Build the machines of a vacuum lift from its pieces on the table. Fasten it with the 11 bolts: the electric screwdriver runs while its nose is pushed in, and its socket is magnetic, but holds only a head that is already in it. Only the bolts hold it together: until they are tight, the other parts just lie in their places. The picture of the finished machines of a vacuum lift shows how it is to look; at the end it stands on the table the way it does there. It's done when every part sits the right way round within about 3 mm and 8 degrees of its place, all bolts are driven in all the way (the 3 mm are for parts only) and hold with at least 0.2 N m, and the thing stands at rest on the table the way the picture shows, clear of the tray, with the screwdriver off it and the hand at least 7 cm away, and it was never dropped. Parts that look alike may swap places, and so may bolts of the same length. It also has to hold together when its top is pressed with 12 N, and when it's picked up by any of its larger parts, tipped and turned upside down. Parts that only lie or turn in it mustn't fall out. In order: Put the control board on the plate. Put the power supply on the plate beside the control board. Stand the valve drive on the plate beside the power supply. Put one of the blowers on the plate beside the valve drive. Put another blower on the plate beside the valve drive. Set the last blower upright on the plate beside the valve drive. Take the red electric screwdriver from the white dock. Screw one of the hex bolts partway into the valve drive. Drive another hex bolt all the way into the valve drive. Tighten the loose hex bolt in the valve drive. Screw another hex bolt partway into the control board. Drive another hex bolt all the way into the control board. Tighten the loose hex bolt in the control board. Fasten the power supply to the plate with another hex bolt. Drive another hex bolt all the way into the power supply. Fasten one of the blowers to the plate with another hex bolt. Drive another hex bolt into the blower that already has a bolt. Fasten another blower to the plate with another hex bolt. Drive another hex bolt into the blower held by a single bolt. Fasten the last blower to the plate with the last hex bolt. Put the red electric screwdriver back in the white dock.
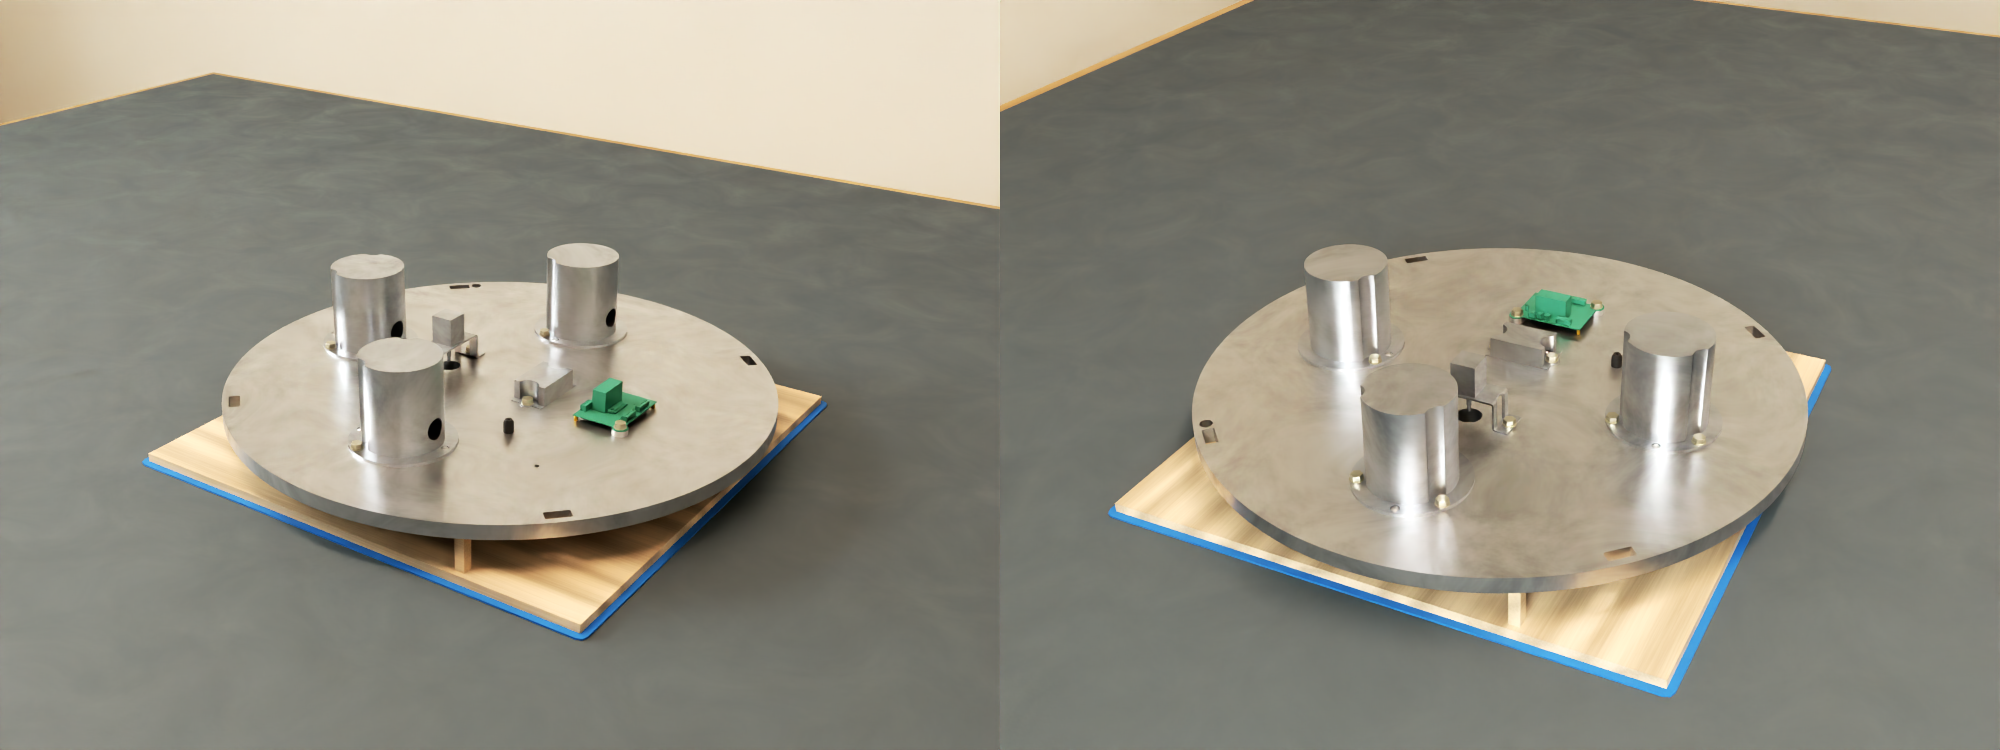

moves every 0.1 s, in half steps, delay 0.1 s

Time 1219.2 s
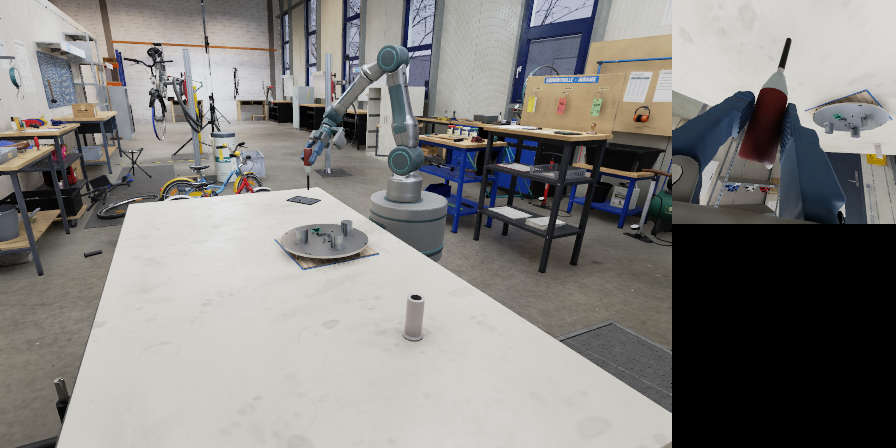C519 R474573683458576451576500435037e562465670

R487494608503528500500
R488500607500526500500
R489514601500526500500
R494540583502522501500
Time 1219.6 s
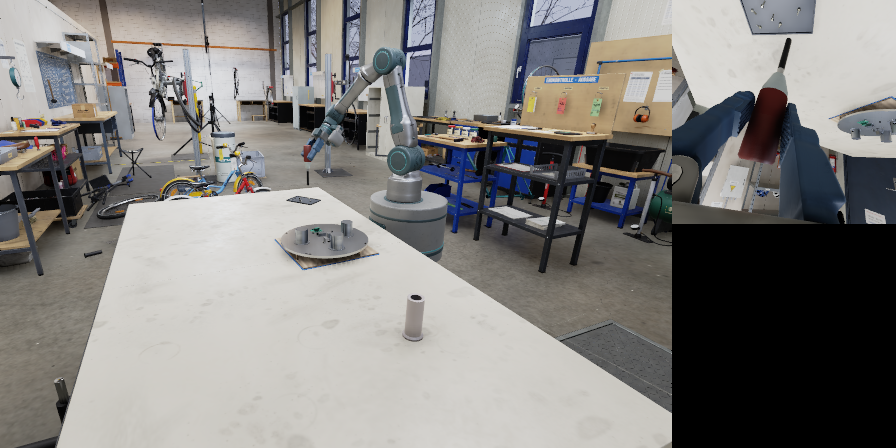C519 R472574706450577459562499422037e559467678

R500570547
R505580518
R507564505
R506536502501502498500
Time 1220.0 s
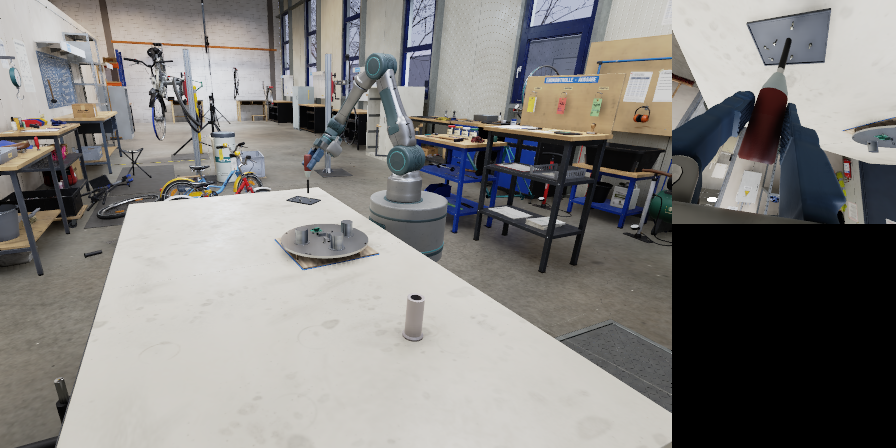C519 R471590715447576463557500418037e550472690

R506514499
hold
hold
hold
hold
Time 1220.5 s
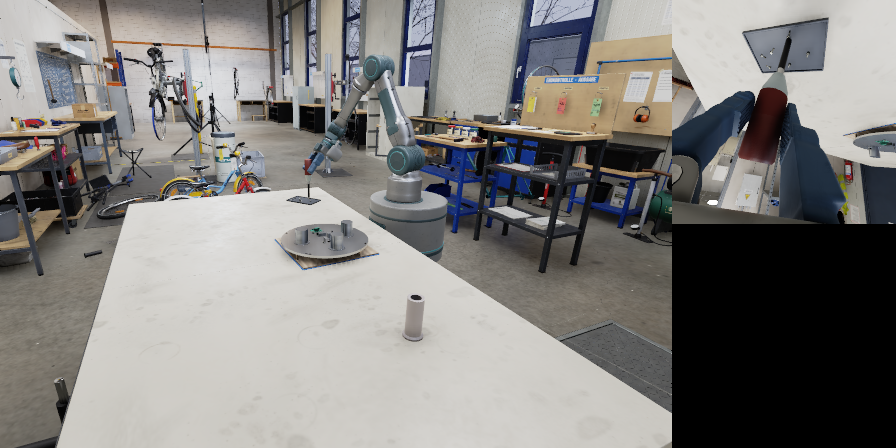C519 R471592715447577464556500417037e550473690

hold
hold
hold
hold
hold
R503494499502500501500
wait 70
R503498499
R502504501
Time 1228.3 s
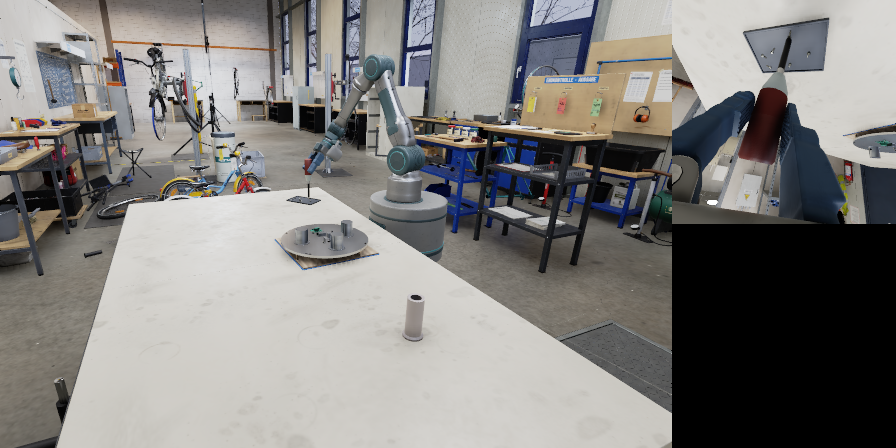C519 R471592715447577464556500417037e550473690

R502506501
R502506501
R504504501500498500500
R501500503500490500500
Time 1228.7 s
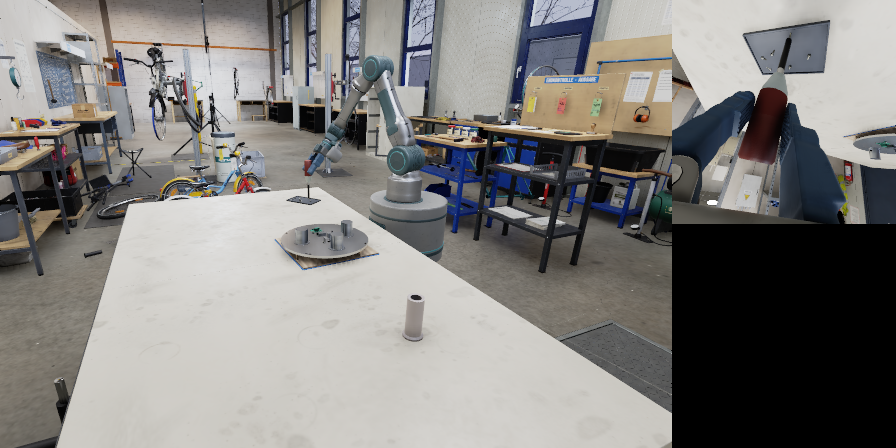C519 R471593716447577464556500417037e549473691

R497500505500478500500
R492500511502462501500
R489500514502450501500
R488500516500446500500
